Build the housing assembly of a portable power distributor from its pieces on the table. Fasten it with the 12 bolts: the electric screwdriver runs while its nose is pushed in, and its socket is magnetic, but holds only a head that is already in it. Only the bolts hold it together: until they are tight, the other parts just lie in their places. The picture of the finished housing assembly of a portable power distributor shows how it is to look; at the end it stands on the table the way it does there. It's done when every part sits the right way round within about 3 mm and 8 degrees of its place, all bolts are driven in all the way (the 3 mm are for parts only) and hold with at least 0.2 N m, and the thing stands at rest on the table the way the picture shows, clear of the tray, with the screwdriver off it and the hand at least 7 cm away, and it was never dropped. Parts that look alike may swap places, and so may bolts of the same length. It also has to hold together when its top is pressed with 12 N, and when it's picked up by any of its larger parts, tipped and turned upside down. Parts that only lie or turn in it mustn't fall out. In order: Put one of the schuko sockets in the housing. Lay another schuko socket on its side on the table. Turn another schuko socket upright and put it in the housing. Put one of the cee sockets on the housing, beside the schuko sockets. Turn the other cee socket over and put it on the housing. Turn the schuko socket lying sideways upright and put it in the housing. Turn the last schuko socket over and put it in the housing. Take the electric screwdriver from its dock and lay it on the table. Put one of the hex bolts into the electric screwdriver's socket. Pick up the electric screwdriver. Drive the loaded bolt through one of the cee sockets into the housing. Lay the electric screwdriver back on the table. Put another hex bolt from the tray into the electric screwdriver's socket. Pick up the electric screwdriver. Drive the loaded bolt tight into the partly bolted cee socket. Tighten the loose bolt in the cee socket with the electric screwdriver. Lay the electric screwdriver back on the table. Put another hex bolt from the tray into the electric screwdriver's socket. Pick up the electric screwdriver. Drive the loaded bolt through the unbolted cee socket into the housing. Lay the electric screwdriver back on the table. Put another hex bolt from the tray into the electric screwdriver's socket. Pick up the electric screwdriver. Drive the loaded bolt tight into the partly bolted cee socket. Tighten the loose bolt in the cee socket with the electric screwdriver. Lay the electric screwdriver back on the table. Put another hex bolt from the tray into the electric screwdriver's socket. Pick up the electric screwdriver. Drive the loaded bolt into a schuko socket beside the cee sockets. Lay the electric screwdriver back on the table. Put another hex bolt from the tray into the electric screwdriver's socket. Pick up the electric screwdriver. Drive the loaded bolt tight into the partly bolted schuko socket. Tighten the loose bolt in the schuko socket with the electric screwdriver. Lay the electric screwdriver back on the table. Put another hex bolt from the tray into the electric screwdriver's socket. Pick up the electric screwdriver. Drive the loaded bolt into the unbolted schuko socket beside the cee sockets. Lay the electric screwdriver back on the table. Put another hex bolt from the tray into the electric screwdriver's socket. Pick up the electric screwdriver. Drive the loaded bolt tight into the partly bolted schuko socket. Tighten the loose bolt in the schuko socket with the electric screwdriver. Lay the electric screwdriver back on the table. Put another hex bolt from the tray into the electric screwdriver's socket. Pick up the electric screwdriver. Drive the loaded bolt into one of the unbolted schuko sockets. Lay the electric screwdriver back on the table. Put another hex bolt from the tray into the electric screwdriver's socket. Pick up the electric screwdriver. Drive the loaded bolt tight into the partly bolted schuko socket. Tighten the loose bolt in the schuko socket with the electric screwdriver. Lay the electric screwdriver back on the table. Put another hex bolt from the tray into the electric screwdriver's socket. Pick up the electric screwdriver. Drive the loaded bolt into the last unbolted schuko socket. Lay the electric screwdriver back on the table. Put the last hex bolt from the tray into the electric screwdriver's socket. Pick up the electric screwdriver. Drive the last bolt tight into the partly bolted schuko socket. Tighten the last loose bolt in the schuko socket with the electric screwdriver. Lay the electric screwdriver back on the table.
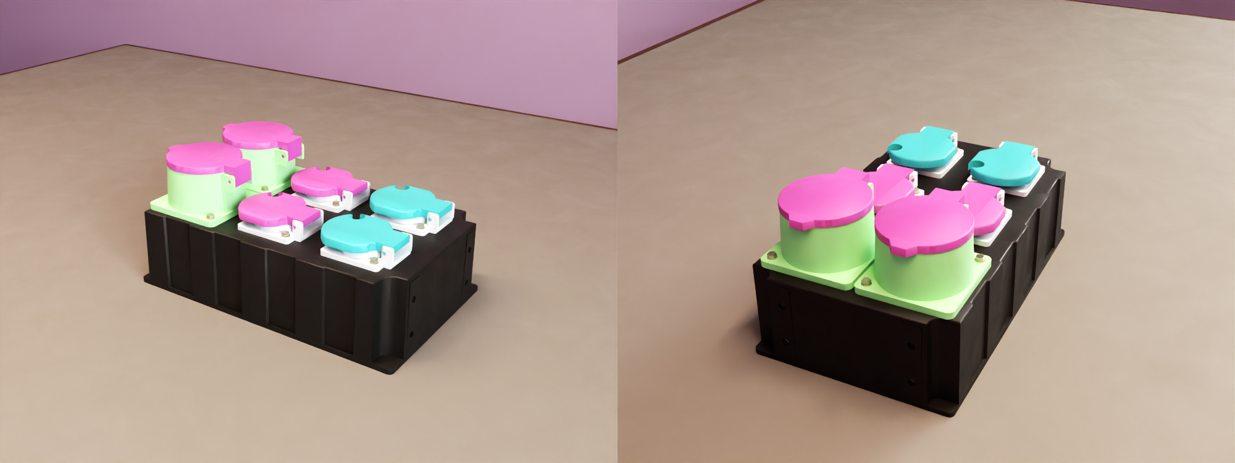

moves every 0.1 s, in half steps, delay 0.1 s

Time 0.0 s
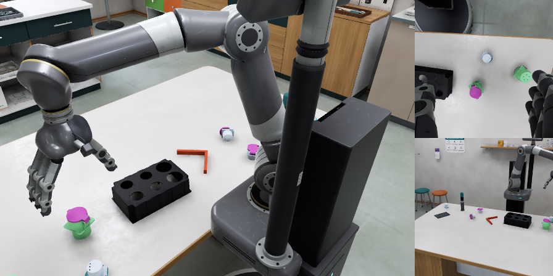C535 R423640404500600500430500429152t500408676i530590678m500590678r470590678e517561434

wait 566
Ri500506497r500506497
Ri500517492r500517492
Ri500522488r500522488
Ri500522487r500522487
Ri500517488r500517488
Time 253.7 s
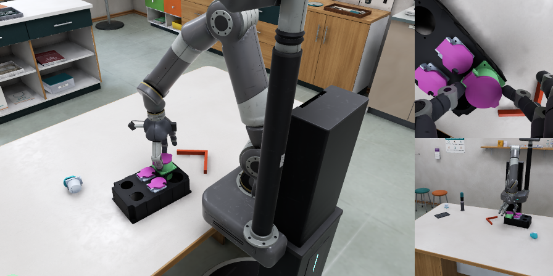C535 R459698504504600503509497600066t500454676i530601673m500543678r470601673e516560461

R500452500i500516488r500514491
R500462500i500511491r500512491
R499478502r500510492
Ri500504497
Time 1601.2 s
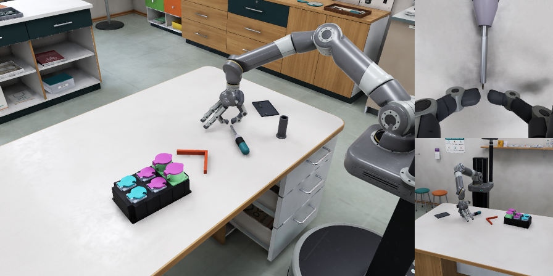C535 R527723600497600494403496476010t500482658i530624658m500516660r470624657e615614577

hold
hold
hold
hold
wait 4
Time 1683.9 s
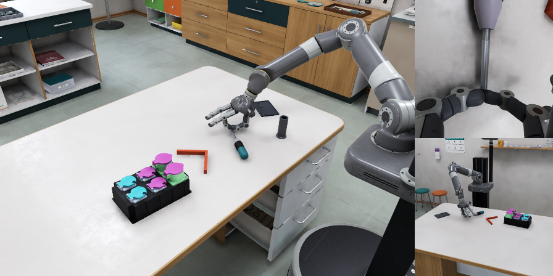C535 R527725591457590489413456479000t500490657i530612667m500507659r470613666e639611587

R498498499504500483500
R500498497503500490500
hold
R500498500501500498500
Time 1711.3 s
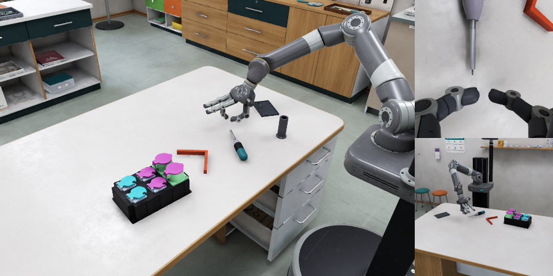C535 R525713594455588489414453481020t500478664i530622660m500521666r470618663e643607586

Rt500445503i500477513r500484509
Rt500464496i500485507
Rm500513497
Rr500504497
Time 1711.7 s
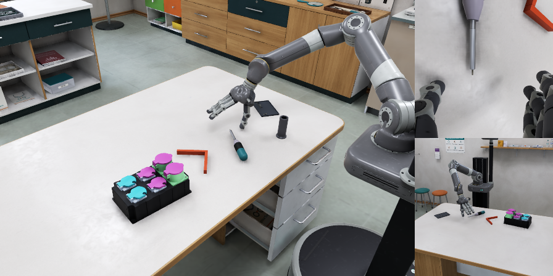C535 R525713594455588489414453481150t500411678i530592678m500584679r470590680e643607586

Rt500497499r500505497
Rt500498499r500505497
Rr500505497
Rr500505497
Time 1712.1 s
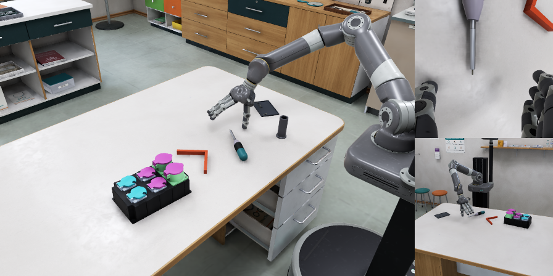C535 R525713594455588489414453481152t500408676i530590678m500590678r470588681e643607586

R501498498t500506500i500493500m500493500r500496497
R501494496501500498500t500512500i500488500m500488500r500491497
R503488484502500494500t500511500i500488500m500488500
R505486465502500488500t500510499i500489499m500489499r500496497
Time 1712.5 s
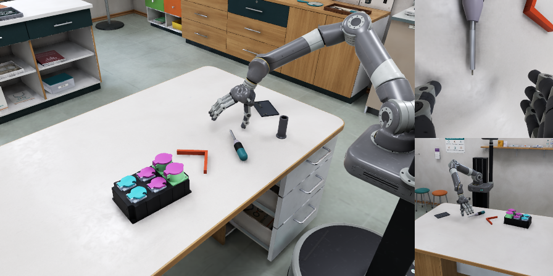C535 R526712592456589489413455481138t500418677i530579678m500579678r470578679e642605585

R510484448503500484500t500507500i500489500m500489500r500492499
R511484431505498478500t500507500i500488500m500488500r500490500
R516486419508498475500t500507499i500488500m500488500r500489499
R521494413507500472500t500507499i500488500m500488500r500489500e454456446
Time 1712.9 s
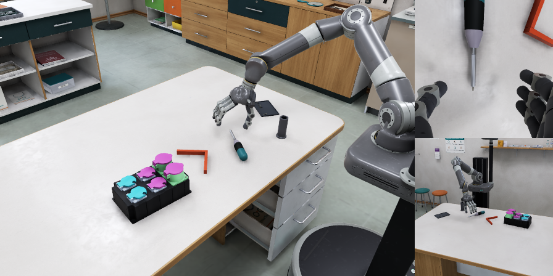C535 R528709580468594492408467479118t500425677i530567678m500567678r470570678e637597578

R522500411506500471500t500507500i500488500m500488500r500489500
R519504415507498472500t500508500i500488500m500488500r500488500
R515504416506498474500t500509500i500488500m500488500r500488500
R515504426505500475500t500510500i500488500m500488500r500488500
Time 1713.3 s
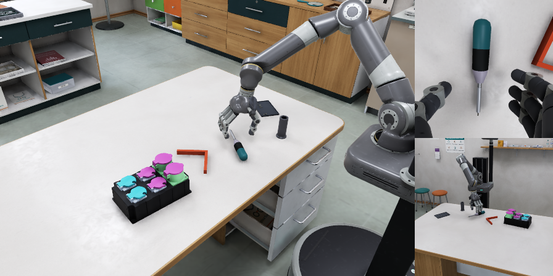C535 R533709561487599497404487477096t500433676i530552678m500552678r470556678e627589567

R513504443504500483500t500511500i500488500m500488500r500488500
R509502461503500487500t500511500i500495500m500495500r500488500
R504500477t500511500i500495500m500495500r500495500
R499500492500498497500t500511500i500497500m500497500r500495500
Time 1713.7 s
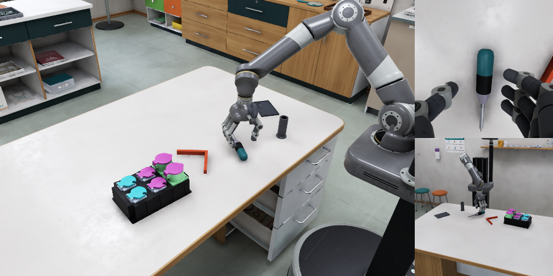C535 R536710550499600500403499477071t500447676i530541678m500541678r470541678e619587558

Rt500512500r500496500
Rt500501500r500499500
R500500500t500508499i500494499m500494499r500494499
Rt500516496i500490498m500490498r500490498
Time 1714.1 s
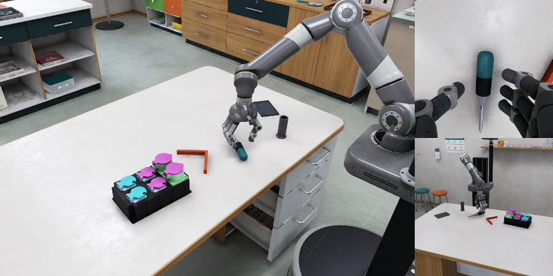C535 R536710550500600500403500476060t500454676i530537678m500537678r470538678e618587558

Rt500523494i500488497m500488497r500487497
Rt500501501i500504501m500504501r500503501
hold
Rt500490503
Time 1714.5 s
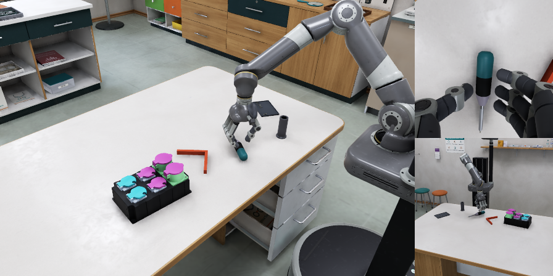C535 R536710550500600500403500476041t500468674i530532677m500532677r470532677e618587559

hold
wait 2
R500502500
R501510498500502500500
R501520498
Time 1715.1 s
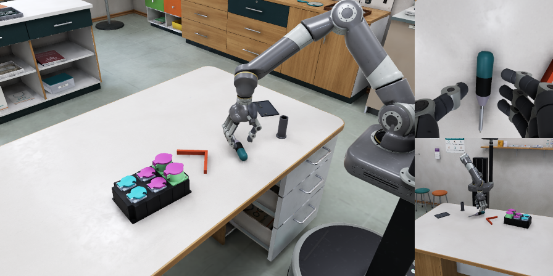C535 R536711550500600500403500477053t500461676i530537678m500537678r470537678e618588559

R501530496
R500538494500502500500
R498540496e484522510
R500536500
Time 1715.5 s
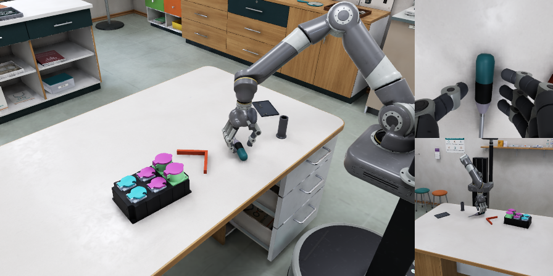C535 R536718549500600500402500478053t500461676i530537678m500537678r470537678e615591560

R499524502
R501514498
R501506498
hold
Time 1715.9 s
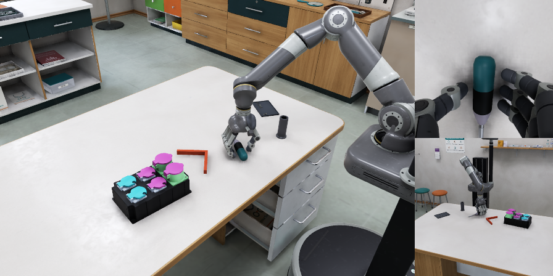C535 R536722549500600500402500478053t500461676i530537678m500537678r470537678e613593561

Rt500501500i500498500m500498500r500498500
Rt500505500i500495500m500495500r500495500
Ri500495500m500495500r500495500
Rt500505500i500495500m500495500r500495500
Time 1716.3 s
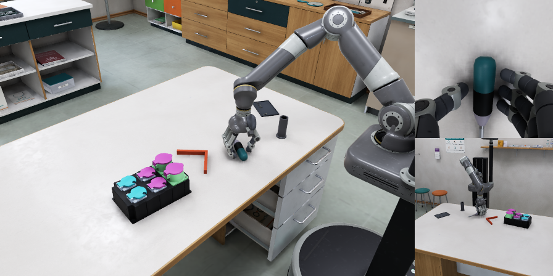C535 R536723549500600500402500478047t500464676i530533678m500533678r470533678e613593561

Rt500505500i500495500m500495500r500495500
Rt500505500i500495500m500495500r500495500
Rt500505500i500495500m500495500r500495500
Rt500505500i500495500m500495500r500495500
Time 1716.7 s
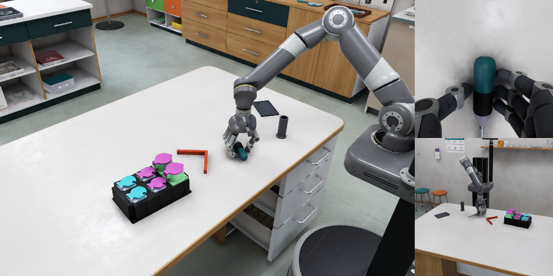C535 R536723549500600500402500478036t500469676i530528678m500528678r470528678e613593561

Rt500505500i500495500m500495500r500495500
Rt500501500i500499500m500499500r500499500
Rt500511497i500494498m500494498r500494498
Rt500520492i500490496m500490496r500489496
Rt500525489i500487495m500487495r500486495
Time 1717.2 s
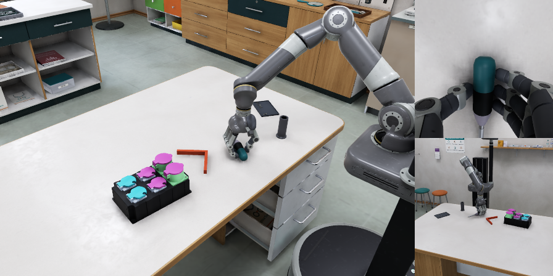C535 R536723549500600500402500478031t500472676i530525678m500526678r470526678e613593561

hold
Rt500524491i500486496m500485496r500485496
Rr500485495
hold
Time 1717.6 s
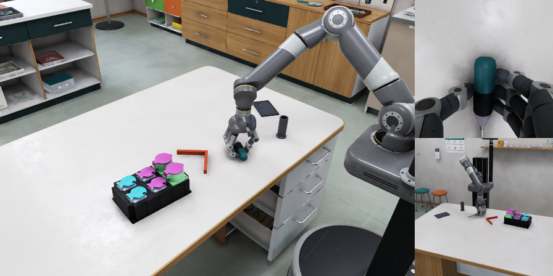C535 R536723549500600500402500478030t500473675i530526678m500526678r470526678e613593561

Ri500485495m500485495
hold
hold
hold
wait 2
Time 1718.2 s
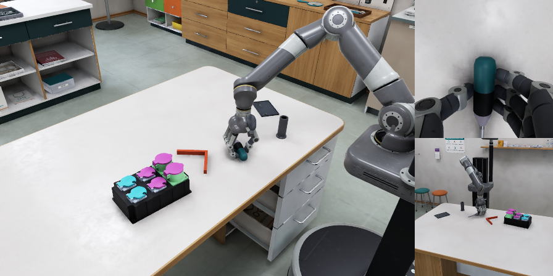C535 R536723549500600500402500478030t500473675i530525678m500526678r470526678e613593561

hold
hold
hold
hold
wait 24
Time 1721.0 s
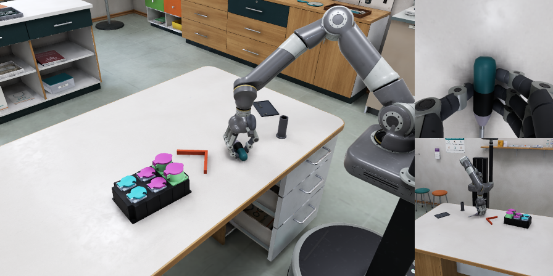C535 R536723549500600500402500478030t500473675i530525678m500526678r470526678e613593561

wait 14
Rm500485495
hold
Rt500523492r500484495
hold
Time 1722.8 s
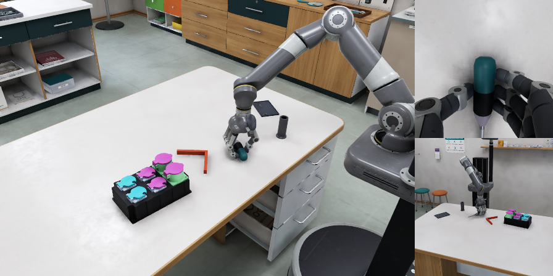C535 R536723549500600500402500478030t500473675i530525678m500525678r470526678e613593561

hold
Rt500524491i500486496r500485495
hold
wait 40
Re496494489
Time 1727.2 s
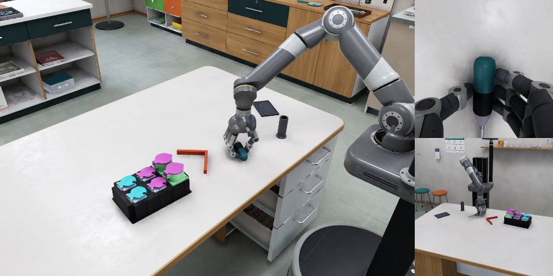C535 R536723549500600500402500478030t500472675i530525678m500525678r470525678e613593561

Re489484473
Re485478462
Re485478459
Re485480456
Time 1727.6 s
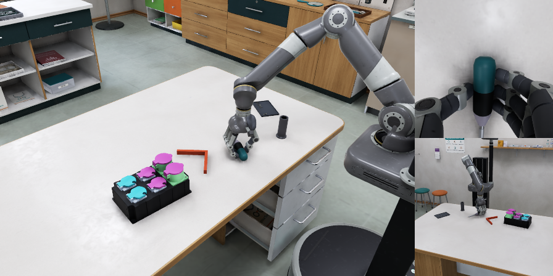C535 R536723549500600500402500478030t500472675i530525678m500525678r470525678e611589554

Re485482456
Re485484459
Re485486459
Re485488459
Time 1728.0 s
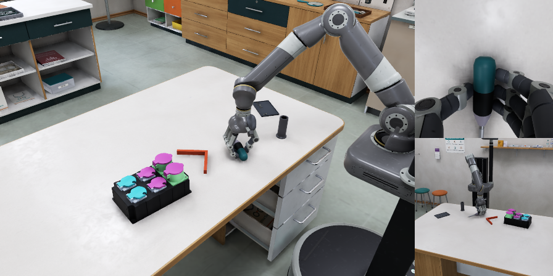C535 R536723549500600499402500478030t500472675i530525678m500525678r470525678e607586545

hold
Re494496485
hold
hold
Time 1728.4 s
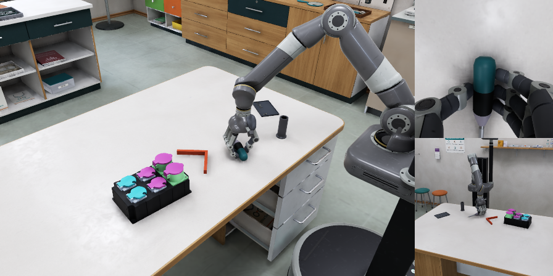C535 R536723549500600500402500478030t500472675i530525678m500525678r470525678e606585541

hold
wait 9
R500496500
R500488500
R499472502
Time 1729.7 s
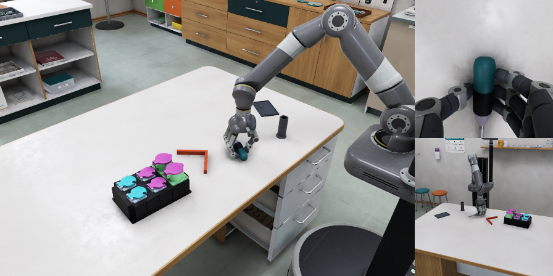C535 R536723549500600500402500478030t500472675i530525678m500525678r470525678e606585541

R499452502
R500432500
R501416498
R504408498
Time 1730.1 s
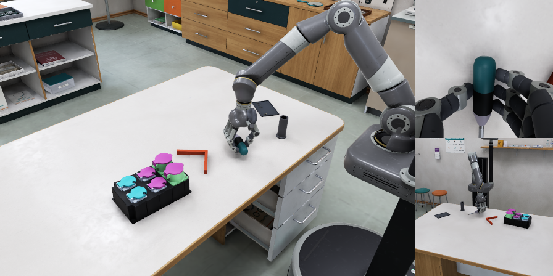C535 R535711549500600500402500478030t500472675i530525678m500525678r470525678e613578538

R503406497
R501406498
R500408503
R500408503
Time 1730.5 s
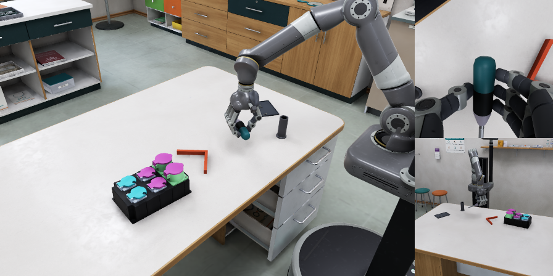C535 R536693548499600500402499478030t500472675i530525678m500525678r470525678e619572534

R496406502
R496404502
R499406502
R502408501
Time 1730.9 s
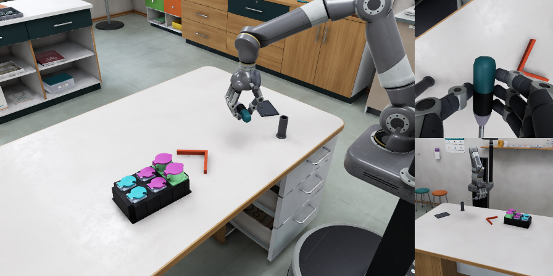C535 R535673549499600500402499478030t500472675i530525678m500525678r470525678e626568529

R501408498
R498408499
R500408500
R500414503501500498500
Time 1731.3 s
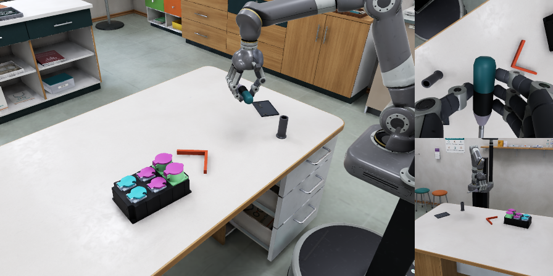C535 R536653549499600499402499478030t500472675i530525678m500525678r470525678e630565526

R499428502
R498446499
R501464498
R504478498
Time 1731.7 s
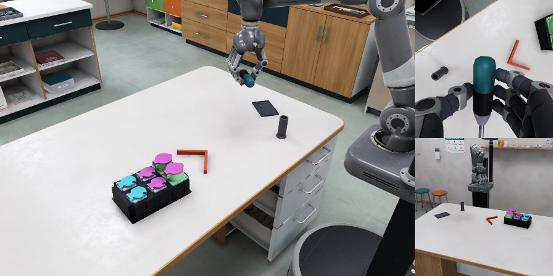C535 R536636549500600500402500478030t500472675i530525678m500525678r470525678e631564524

R503488500
hold
hold
hold
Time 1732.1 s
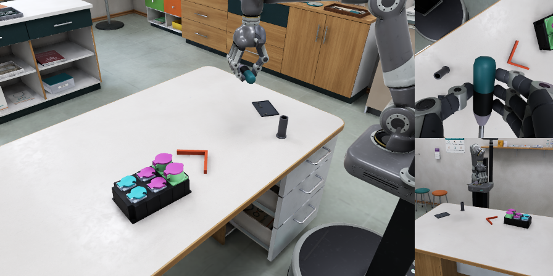C535 R536634548500600500402500478030t500472675i530525678m500525678r470525678e632564524

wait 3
R498500496
R496502489
R493504484497498500500
R490506478496498499500
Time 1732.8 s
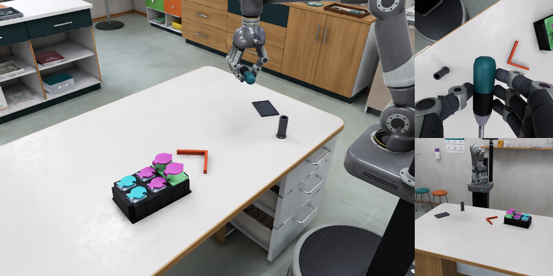C535 R536635548500600500402500478030t500472675i530525678m500525678r470525678e631564524

R488508474494498498500
R484510466493498499500
R482510459493500499500
R480510455491500498500e478508492
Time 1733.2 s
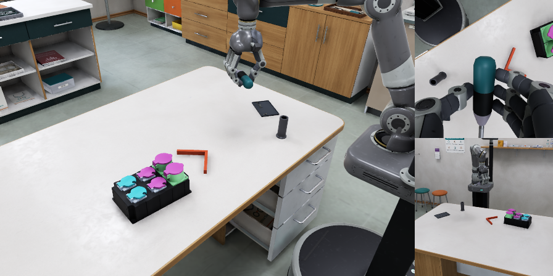C535 R533637541501600495403500476030t500472675i530525678m500525678r470525678e628565524

R476512448488500498500
R472512440487500497500e468512491
R469510435484502497500
R462506424480504496500e457520492
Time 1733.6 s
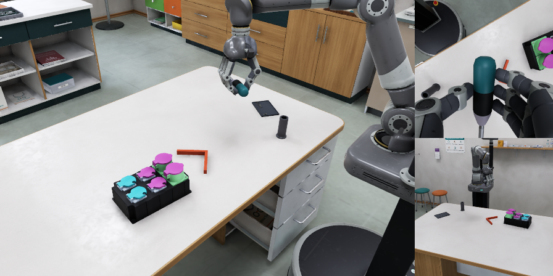C535 R527640528504599485403500477030t500472675i530525678m500525678r470525678e620568523

R456504416475508495500
R449500408470512496500e447532489
R446494408467516496500
R446488415466518497500e454532493
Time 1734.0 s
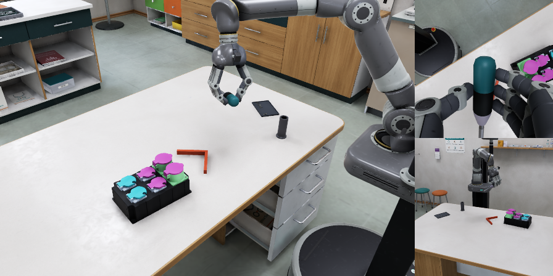C535 R516641508506594465401500484030t500472675i530525678m500525678r470525678e609576521

R448484431464522499500
R451484443466524500500e474518497
R455482454467524501500
R458482460469522503500e488508498
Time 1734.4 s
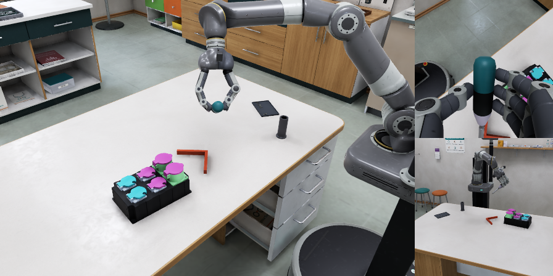C535 R505638493501582443400500499030t500472675i530525678m500525678r470525678e602581520

R459482468471524504500
R459482474472524505500
R461482478472526505500e504496498
R460484482474526507500
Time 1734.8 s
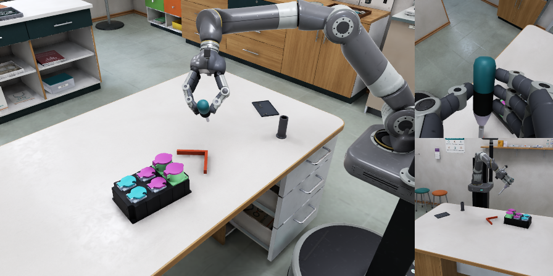C535 R496635485490569429401500514030t500472675i530525678m500525678r470525678e601582521

R462486484475526508500e508490494
R462486489477526509500
R461486494477526509500
R461486496478526510500e511488493
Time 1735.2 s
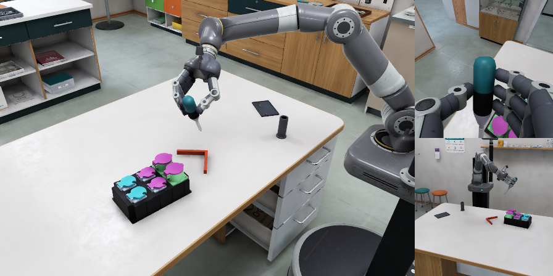C535 R487632481473554420405500532030t500472675i530525678m500525678r470525678e602581519

R462490499480526512500
R463492500480526512500e509490492
R465494507481526510500
R467496509484524510500
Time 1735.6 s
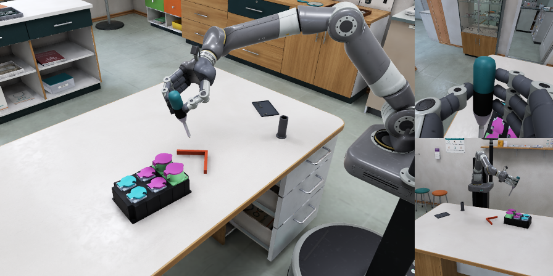C535 R478630480455538419412500548030t500472675i530525678m500525678r470525678e603579518

R467496509485524511500e504496493
R468498513487524513500
R471500512488522511500
R472502515488520511500e497500495
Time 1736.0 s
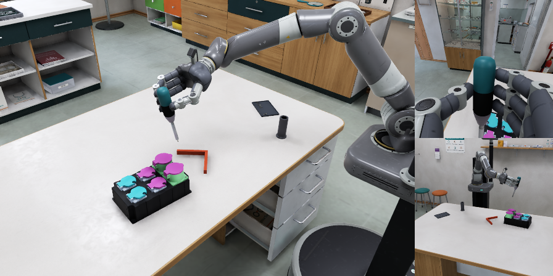C535 R470629482440525424422500562030t500472675i530525678m500525678r470525678e603579517

R473504517491520511500
R476506514492518509500
R479506516491518508500
R480506517492516509500e494506495
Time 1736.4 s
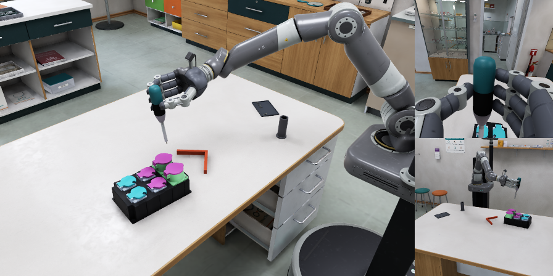C535 R462630485427514433432500574030t500472675i530525678m500525678r470525678e601580517

R482506516494514508500
R483506511495514506500
R486508514495514506500
R487508513495512506500
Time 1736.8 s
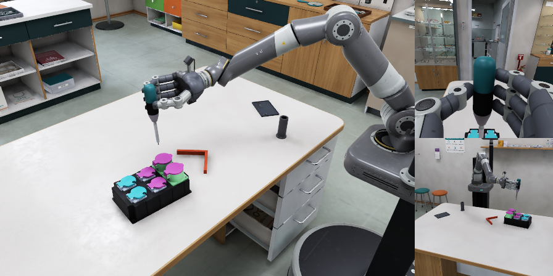C535 R458632488420507440440500580030t500472675i530525678m500525678r470525678e600581516

R488508511498510506500e491508492
R489506509498508506500
R492504509497508503500
R494502510497506503500
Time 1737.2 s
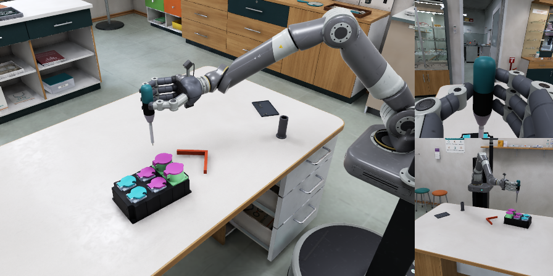C535 R455634490416502446446500584030t500472675i530525678m500525678r470525678e598583515

R496502507497504503500i500486495
R496502505499504502500
hold
hold
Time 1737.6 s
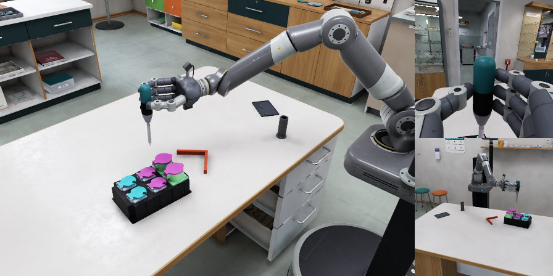C535 R454635492414500449449500586030t500472675i530525678m500525678r470525678e597584515

R502500501
hold
hold
hold
